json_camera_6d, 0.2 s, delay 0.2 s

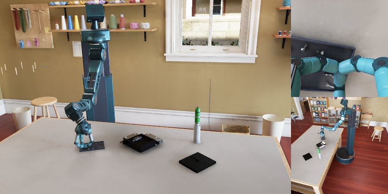R -374 303 1636, -6 98 18, -100 -7 7, 0, tips 0 -9 136, 6 3 135, -8 5 137. Base. Camera 1548, -3 -95 -30
{"arm": {"position": [-0.374, 0.303, 1.636], "rotation": [-0.082, 0.177, -0.981, -0.995, -0.069, 0.071], "gripper": 0.000, "thumb": [0.000, -0.009, 0.136], "index": [0.006, 0.003, 0.135], "middle": [-0.008, 0.005, 0.137]}, "base": [0.000, 0.000, 0.000]}

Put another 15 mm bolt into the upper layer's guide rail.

{"arm": {"position": [-0.374, 0.295, 1.634], "rotation": [-0.204, 0.220, -0.954, -0.979, -0.060, 0.196], "gripper": 0.000, "thumb": [0.000, -0.006, 0.134], "index": [0.004, 0.002, 0.134], "middle": [-0.003, 0.002, 0.134]}, "base": [0.000, 0.000, 0.000]}
